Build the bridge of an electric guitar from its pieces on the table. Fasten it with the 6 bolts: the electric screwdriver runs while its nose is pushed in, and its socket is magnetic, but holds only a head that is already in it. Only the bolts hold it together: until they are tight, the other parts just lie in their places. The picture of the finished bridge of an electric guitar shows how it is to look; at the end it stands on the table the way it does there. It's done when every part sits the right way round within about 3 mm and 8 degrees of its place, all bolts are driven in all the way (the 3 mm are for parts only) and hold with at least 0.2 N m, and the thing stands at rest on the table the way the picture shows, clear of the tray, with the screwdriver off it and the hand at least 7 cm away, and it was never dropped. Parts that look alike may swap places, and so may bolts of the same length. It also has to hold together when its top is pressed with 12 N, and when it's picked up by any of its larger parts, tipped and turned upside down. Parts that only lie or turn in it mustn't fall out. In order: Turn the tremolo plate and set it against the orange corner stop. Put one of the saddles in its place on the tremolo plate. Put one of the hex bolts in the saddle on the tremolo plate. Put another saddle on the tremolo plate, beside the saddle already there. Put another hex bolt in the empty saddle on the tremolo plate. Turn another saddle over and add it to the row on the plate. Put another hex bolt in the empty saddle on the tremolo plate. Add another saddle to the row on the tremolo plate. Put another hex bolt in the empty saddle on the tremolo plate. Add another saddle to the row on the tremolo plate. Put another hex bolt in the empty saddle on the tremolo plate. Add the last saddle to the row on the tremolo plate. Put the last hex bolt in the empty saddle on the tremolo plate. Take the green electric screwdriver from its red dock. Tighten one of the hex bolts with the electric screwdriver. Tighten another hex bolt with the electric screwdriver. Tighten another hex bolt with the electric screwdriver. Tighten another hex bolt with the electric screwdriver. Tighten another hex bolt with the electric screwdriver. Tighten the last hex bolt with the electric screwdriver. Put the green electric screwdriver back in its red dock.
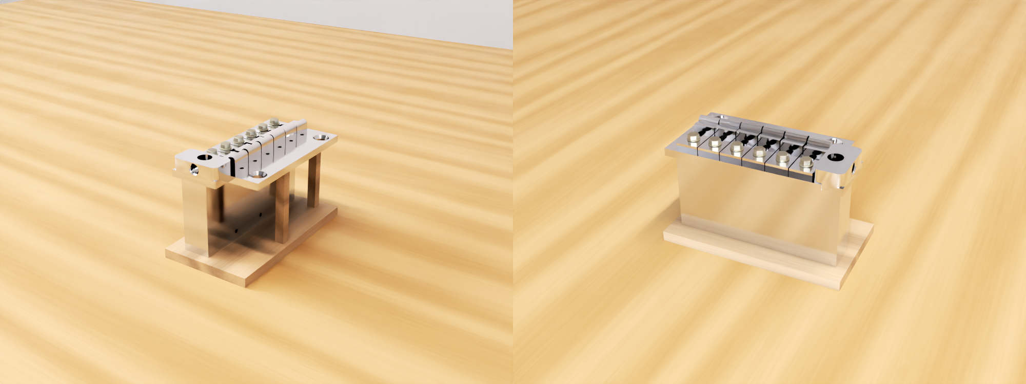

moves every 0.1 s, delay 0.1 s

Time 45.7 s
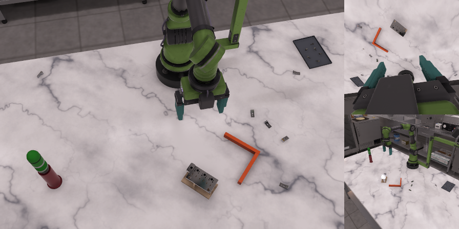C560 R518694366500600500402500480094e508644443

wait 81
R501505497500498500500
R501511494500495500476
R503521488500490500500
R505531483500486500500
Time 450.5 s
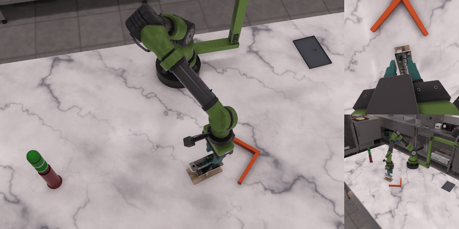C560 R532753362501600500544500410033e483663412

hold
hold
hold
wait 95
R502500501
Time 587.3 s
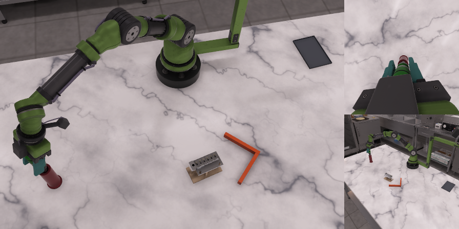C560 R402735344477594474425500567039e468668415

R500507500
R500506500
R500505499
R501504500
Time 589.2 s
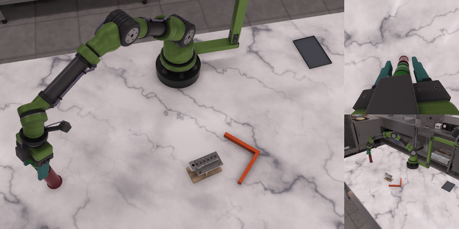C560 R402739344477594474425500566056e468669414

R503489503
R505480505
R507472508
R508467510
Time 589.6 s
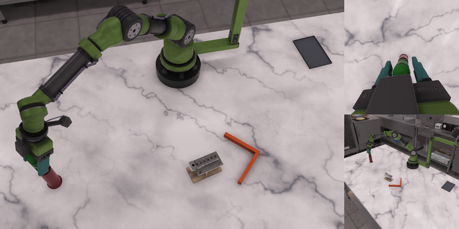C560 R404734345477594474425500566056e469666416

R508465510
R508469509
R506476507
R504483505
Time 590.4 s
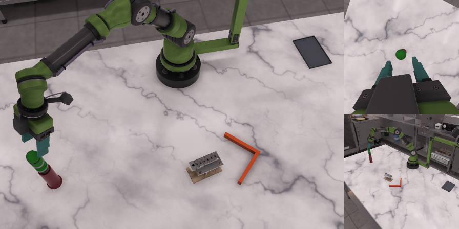C560 R409715351477594474425500566056e475658422

hold
hold
hold
hold
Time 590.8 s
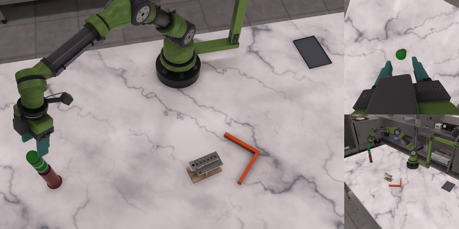C560 R409715351477594474425500566056e475658422

hold
hold
hold
hold
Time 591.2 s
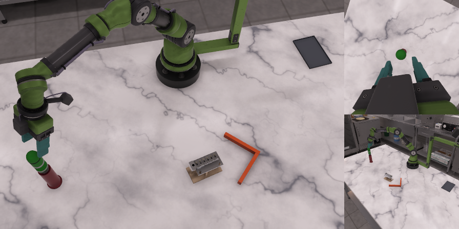C560 R409715351477594474425500566056e475659422

done
